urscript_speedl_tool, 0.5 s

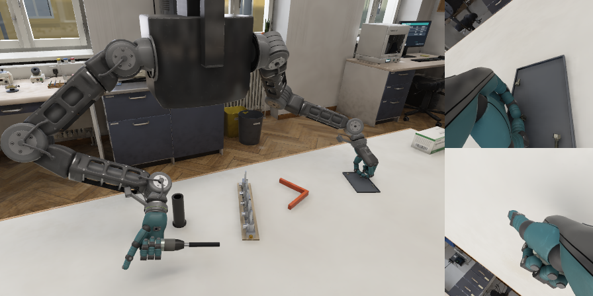R -175 562 483, 20 -18 -96, -14 97 -21, 0, tips 64 96 80, 22 33 65, 5 30 59, -11 31 63. L 619 680 1044, 0 100 0, -51 0 86, 0, tips 18 -38 105, 20 -54 105, 6 -44 71, -10 -40 63. Base. Camera 685, 1 46 89, 100 -1 0

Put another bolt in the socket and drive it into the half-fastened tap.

speedl(in_tool([0.000, 0.000, 0.000, 0.00, 0.00, 0.00]), a=5) # right
rq_move(255) # right
set_thumb([0.000, 0.000, 0.000]) # right
set_index([0.000, 0.000, 0.000]) # right
set_middle([0.000, 0.000, 0.000]) # right
set_ring([0.000, 0.000, 0.000]) # right
speedl(in_tool([0.000, 0.000, 0.017, -0.01, 0.00, -0.01]), a=5) # left
rq_move(255) # left
set_thumb([-0.001, -0.002, -0.001]) # left
set_index([-0.002, 0.002, 0.000]) # left
set_middle([0.000, 0.000, 0.000]) # left
set_ring([0.000, 0.000, 0.000]) # left
set_base([0.000, 0.000, 0.000])
